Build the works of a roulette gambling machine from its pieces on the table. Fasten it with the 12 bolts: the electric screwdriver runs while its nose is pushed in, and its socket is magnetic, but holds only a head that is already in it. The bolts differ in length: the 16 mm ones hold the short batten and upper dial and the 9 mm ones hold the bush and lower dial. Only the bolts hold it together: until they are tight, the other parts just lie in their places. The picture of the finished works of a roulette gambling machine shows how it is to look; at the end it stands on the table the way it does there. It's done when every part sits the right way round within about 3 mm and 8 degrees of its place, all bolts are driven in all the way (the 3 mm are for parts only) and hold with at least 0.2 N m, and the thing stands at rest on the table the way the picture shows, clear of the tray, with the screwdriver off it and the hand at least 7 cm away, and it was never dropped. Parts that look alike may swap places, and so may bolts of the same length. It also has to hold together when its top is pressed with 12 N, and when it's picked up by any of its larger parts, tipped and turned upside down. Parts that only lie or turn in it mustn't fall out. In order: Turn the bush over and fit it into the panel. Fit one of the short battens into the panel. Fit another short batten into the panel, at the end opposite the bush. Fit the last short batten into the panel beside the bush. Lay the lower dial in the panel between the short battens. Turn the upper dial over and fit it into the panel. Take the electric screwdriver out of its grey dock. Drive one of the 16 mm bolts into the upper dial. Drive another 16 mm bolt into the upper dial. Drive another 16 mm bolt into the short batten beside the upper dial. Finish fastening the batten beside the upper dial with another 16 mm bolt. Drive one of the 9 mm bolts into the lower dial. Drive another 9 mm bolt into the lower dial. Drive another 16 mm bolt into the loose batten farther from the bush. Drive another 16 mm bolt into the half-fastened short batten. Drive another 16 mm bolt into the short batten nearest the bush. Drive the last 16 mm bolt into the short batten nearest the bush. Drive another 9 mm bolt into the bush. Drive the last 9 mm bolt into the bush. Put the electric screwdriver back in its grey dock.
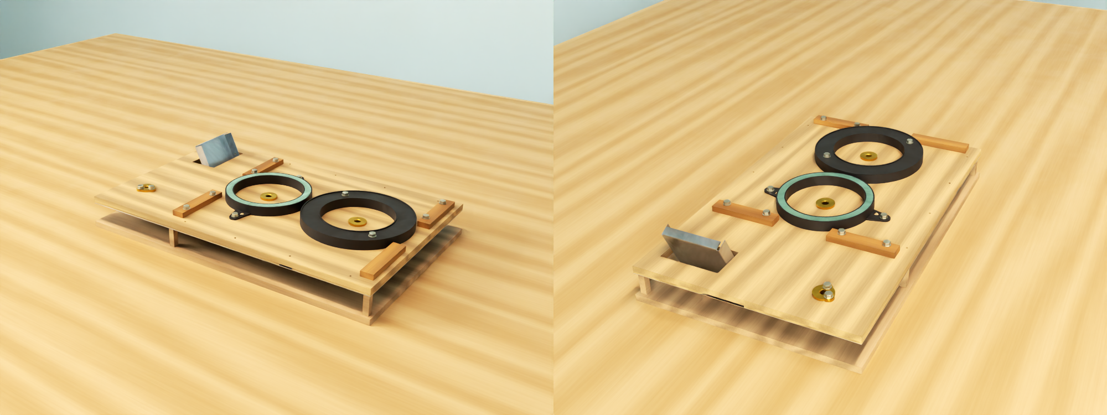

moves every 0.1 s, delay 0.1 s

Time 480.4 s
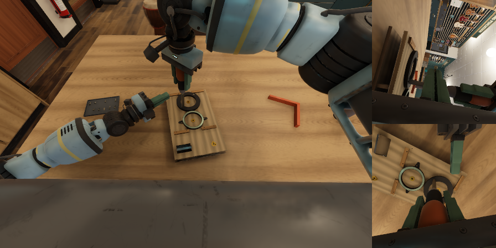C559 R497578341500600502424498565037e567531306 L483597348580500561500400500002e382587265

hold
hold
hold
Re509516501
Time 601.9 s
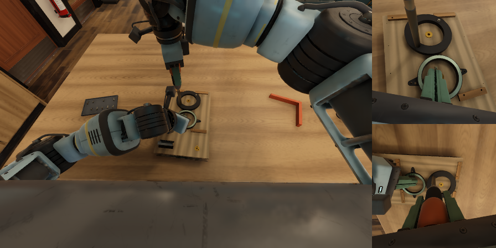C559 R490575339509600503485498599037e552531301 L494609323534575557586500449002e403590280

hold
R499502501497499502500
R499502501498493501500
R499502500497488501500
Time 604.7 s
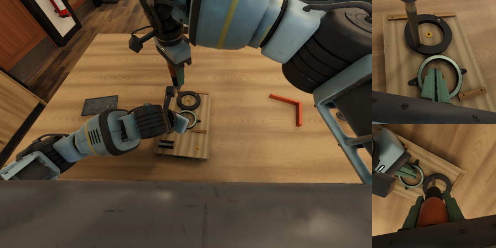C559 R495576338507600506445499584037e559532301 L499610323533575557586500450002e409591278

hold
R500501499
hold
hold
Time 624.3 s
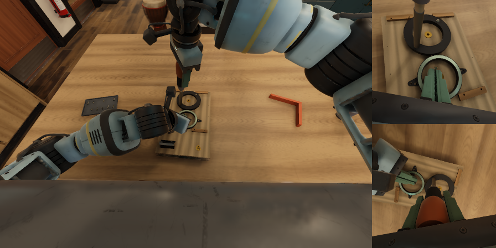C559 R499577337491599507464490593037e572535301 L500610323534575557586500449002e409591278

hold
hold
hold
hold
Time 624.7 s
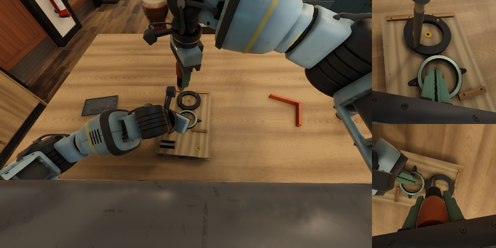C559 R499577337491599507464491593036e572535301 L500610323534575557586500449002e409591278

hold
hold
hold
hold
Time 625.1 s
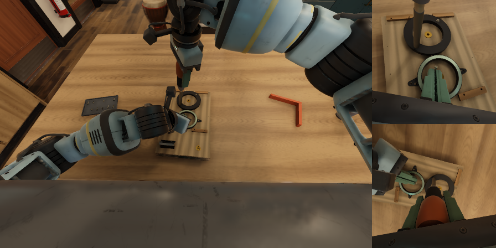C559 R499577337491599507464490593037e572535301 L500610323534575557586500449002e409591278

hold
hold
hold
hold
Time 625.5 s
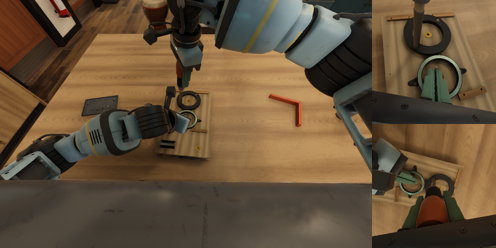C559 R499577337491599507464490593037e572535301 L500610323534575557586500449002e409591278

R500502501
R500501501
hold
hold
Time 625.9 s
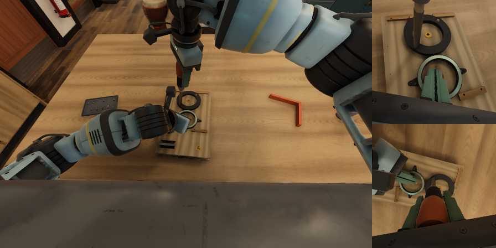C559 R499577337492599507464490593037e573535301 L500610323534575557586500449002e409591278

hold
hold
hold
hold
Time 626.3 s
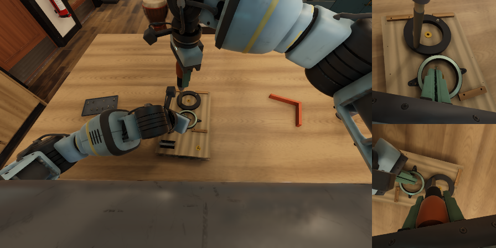C559 R499577337491599507464490593036e573535301 L500610323534575557586500449002e409591278

hold
hold
R500502501
R500501501
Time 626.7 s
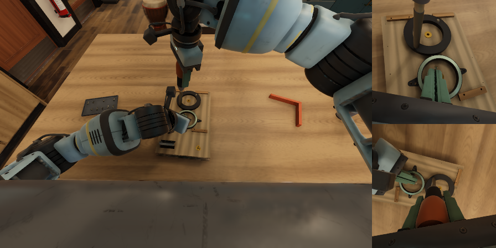C559 R499577337491599507464490593037e573535301 L500610323534575557586500449002e409591278

hold
hold
hold
hold
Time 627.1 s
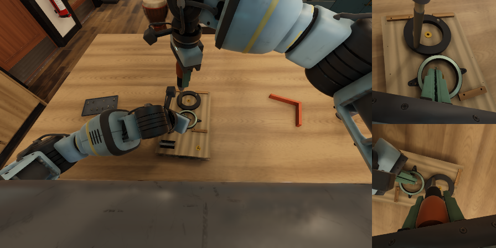C559 R499577337491599507464490593037e573535301 L500610323534575557586500449002e409591278

hold
hold
hold
hold
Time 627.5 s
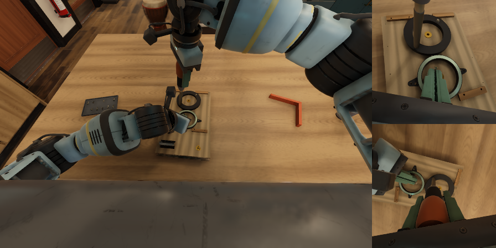C559 R499577337492599507464491593036e572535301 L500610323534575557586500449002e409591278

hold
hold
hold
hold
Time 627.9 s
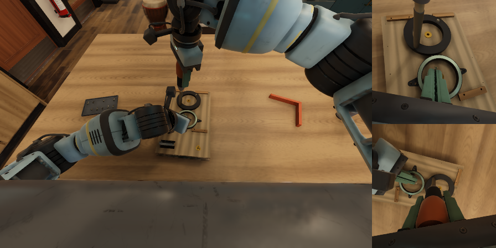C559 R499577337491599507464490593036e572535301 L500610323534575557586500449002e408591278

hold
hold
hold
hold
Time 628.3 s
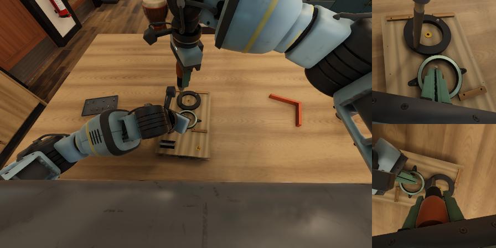C559 R499577337492599507464491593036e572535301 L500610323534575557586500449002e409591278

hold
R500502501
R500501501
hold
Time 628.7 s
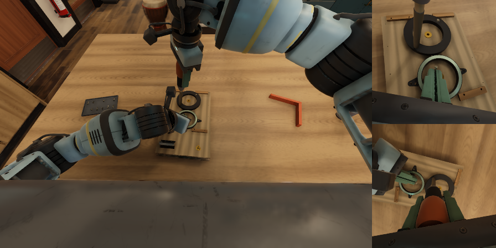C559 R499577337491599507464490593036e572535301 L500610323534575557586500449002e409591278

hold
hold
hold
hold
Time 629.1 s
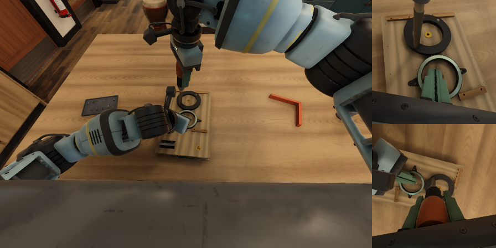C559 R499577337492599507464490593037e572535301 L500610323534575557586500449002e409591278

hold
R501501503498500501500
R502501505496500503500
R502501508494500503500
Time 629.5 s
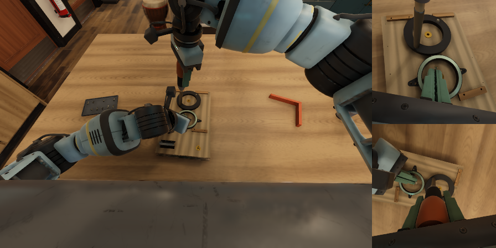C559 R500577338489599503465493593037e573535301 L500610323534575557586500449002e409591278

R501502508494500502500
R500501509493500500500
R498501509492500498500
R496501509492500496500
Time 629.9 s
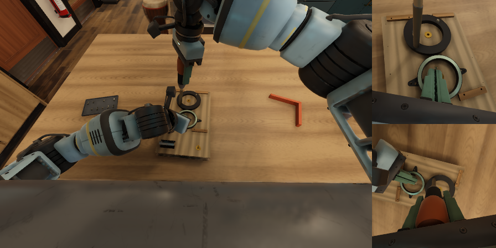C559 R494576341490599497465499594037e563535301 L495609324534575557586500449002e403590280

R495501508492500495500
R493502507493500493500
R491503506495500491500
R491503504497501490500 L498514499
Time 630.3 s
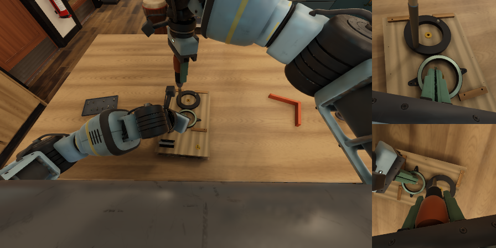C559 R495575346497600493464505593037e558532306 L498608329533574558586500450002e407589284

R492503502499501491500
R493503500501501492500
R495503499503501493500
R496503497504500494500
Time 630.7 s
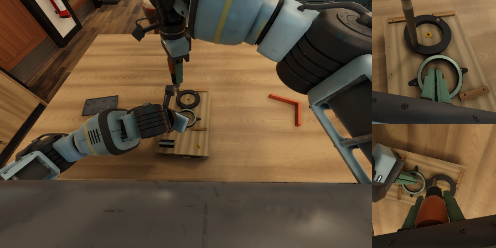C559 R493574345504600499465503594037e556530306 L498607329534574558586500449002e407589285

R498503496505500496500
R499503495505500499500e508496500
R501503495504500501500
R502503495503499503500
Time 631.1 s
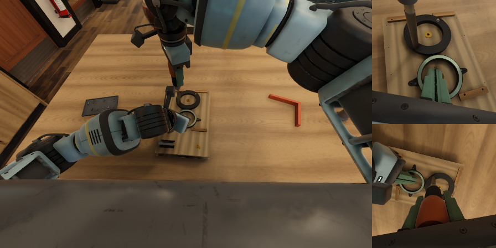C559 R495575342502600507465494594037e562530305 L498609328534575557586500449002e407589284

R502501496502499504500
R502499498500500505500
R502499500499499507500
R503499502497499507500
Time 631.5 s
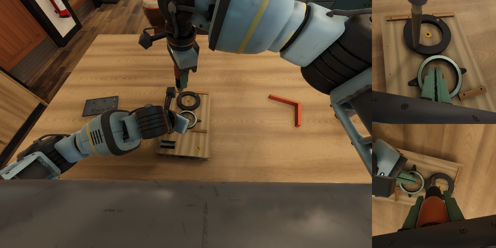C559 R496574334494599508465490593037e569531298 L498608320534575557586499449002e406588275

R503498505495500506500
R502498507494500505500
R501498508492499503500
R500499509492499501500
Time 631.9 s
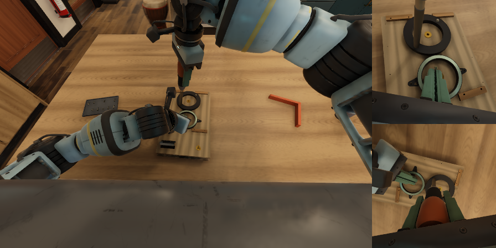C559 R498576344489599500465496594036e570534305 L499609328534575557586499449002e407589284

R498499509492500499500
R497499509491500497500
R495500509491500494500
R494501507492501493500
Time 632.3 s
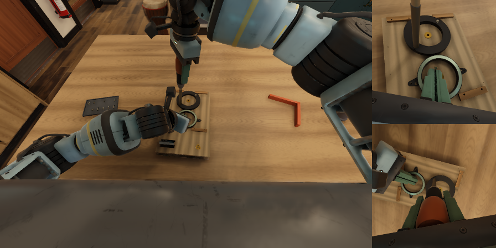C559 R496576347492600494464503593037e562533306 L498609329534574558586500449002e407589284

R493501506494501492500
R492501504497500490500
R493501502499500490500
R495501501501501492500
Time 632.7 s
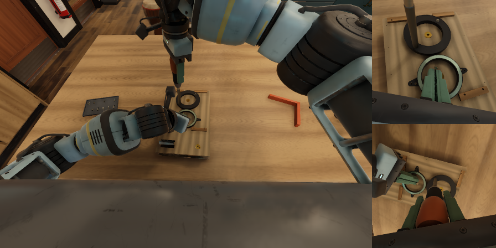C559 R493575346502600495464505593037e555531306 L498608329534574558586500450002e407589284

R496502500503501493500
R497502499504501494500
R498502497505500497500
R501502496505500499500
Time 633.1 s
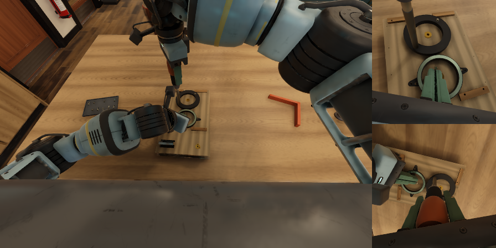C559 R493575344505600504465498594037e558530306 L498608329534574558586500449002e406589284

R502502495504500501500
R503501495503500503500
R504500496502499505500
R504499498500499505500
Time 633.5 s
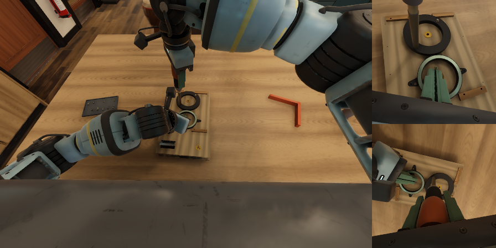C559 R495574334498600509464491593037e566529298 L497608320533575557586500450002e406588275

R504499500499500506500
R503499501498500505500
hold
hold
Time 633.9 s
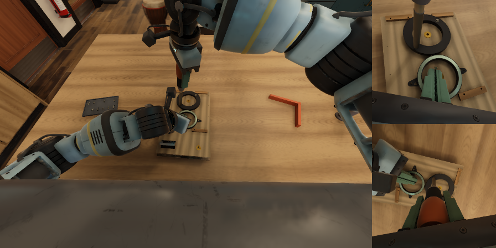C559 R497574334492599508465490593037e570531298 L498608321534575557586499449002e407588275

R500500500
hold
hold
R500500500500500500500
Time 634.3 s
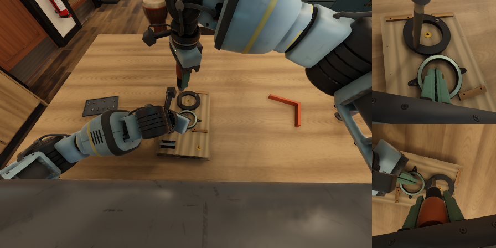C559 R497575342492599508465490593037e571532305 L499609328534575557586500449002e407589284

hold
hold
hold
hold
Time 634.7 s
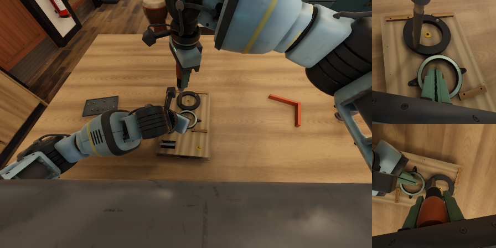C559 R497575342492599508465490593037e571532305 L499609328534575557586500449002e407589284

R501501501
hold
hold
hold
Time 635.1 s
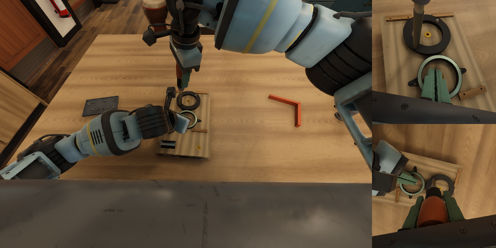C559 R497575342491599508465490593037e571532305 L499609328534575557586500449002e407589284

hold
hold
hold
hold
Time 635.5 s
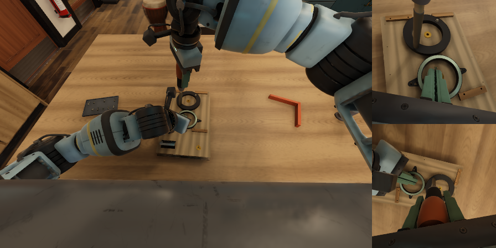C559 R497575342491599508465490593036e571532305 L499609328534575557586500449002e407589284

hold
hold
hold
hold
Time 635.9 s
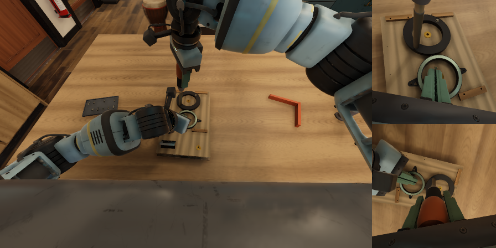C559 R497575342491599508465490593036e571532305 L499609328534575557586500449002e407589284

hold
hold
R502501502498500501500
R504501505495500504500
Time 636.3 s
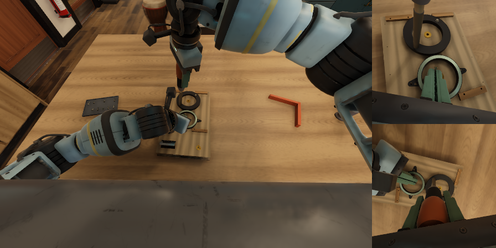C559 R498575342491599507465490593037e572533305 L499609328534575557586500449002e407589284

R503500507493500503500
R502501507493499502500
R500502508492499500500
R498501508491500498500
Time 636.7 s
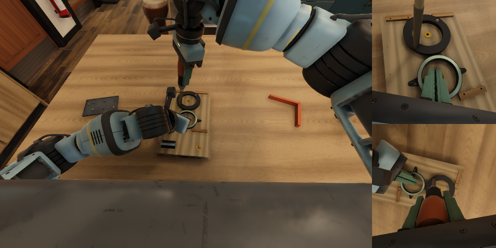C559 R498575345488599499465497594037e569534305 L499609328534575557586500449002e407589284

R496501508491500496500
R494501508492500494500
R493501506493500493500
R492501505495500491500
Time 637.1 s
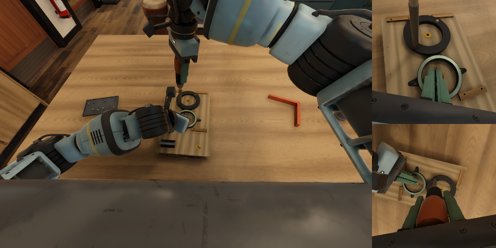C559 R496575346494600493464504593037e560532306 L498609329533575558586500449002e407589284

R492501504497501491500
R492502502499501491500
R493503500502500492500
R494503498504500492500
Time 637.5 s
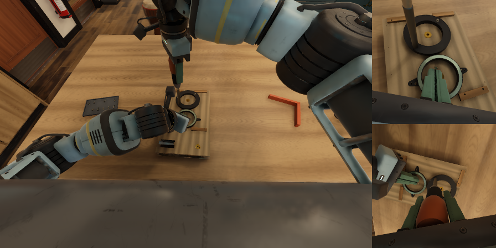C559 R493575345503600496465505593038e555530306 L498608329533574558586501449002e407589284

R496503497505500494500
R497503496505500497500
R500503495505500499500
R501503495504500501500
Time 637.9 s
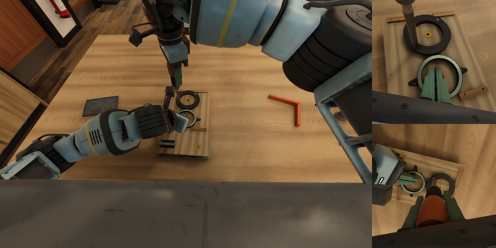C559 R494575343504600506465495594037e560529306 L498609329534575557586500449002e406589284

R502502495503500503500
R503501496502499505500
R503500498500499506500
R503500500498499506500
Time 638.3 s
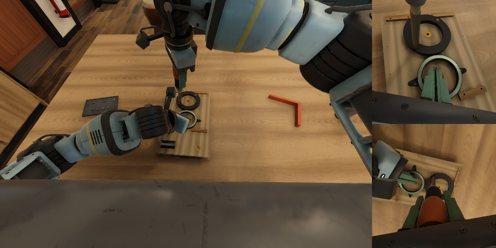C559 R495574334496599510465490593037e568529298 L498608321534575557586500450002e406588275

R503500503496499506500
R503500505495500507500
R503501506493500505500
R501501508492500502500
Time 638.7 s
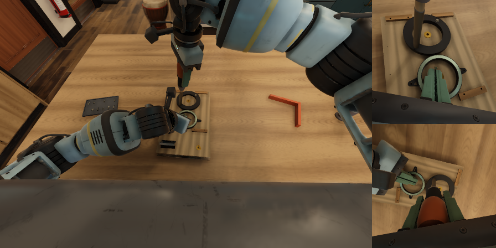C559 R498575344488599502465494594037e571533305 L499609328534575557586500449002e407589284

R500501508492500500500
R499501509491499499500
R497501509491500496500
R495501509491500494500
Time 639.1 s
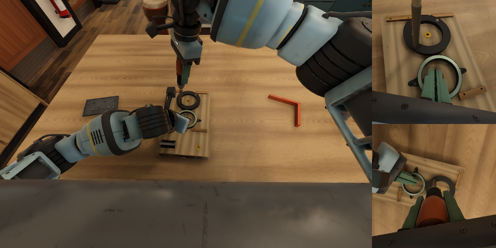C559 R497575346490599496465500594037e565533306 L498609329534574558586500449002e407589284

R494502508492500492500
R493502507495500491500
R493502505497501491500
R493503503500501491500
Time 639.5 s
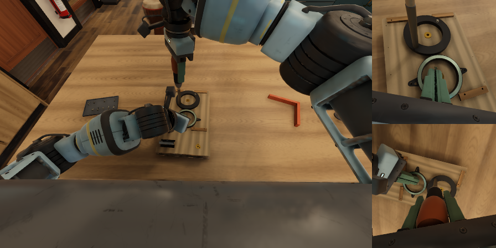C559 R494575346499600493464506593038e556531306 L498609329533574558586501450002e407589284

R494503501502501491500
R495502499504500492500
R496502498505500495500
R498502497505500497500
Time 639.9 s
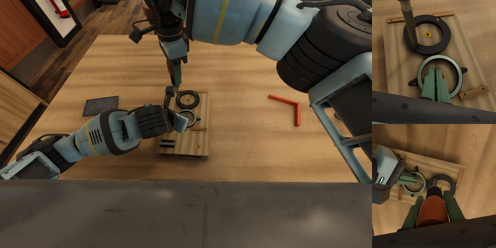C559 R492575344505600501465500593037e556529306 L498608329533574558586500450002e406589284

R500502496505500499500
R501503496504500501500e514497500
R503502496503500503500
R504501496502500505500
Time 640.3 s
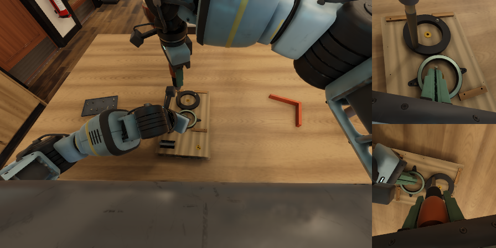C559 R496576337500600508464492593037e565530301 L499610323533575557587500450002e408591279

R504500498501499506500
R505499500499499506500
R504499500498500505500
hold
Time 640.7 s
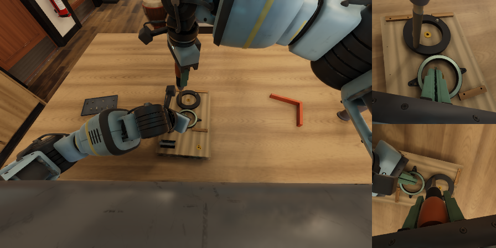C559 R498575336492599508465489593037e572530300 L500609323534575557586500450002e409590278

hold
hold
hold
hold
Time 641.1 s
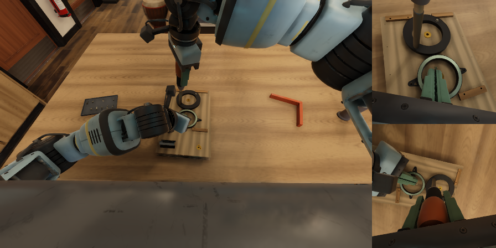C559 R498575336492599508465489593036e572530300 L500609323534575557586500450002e409590278

R501500500
R501501500
hold
hold
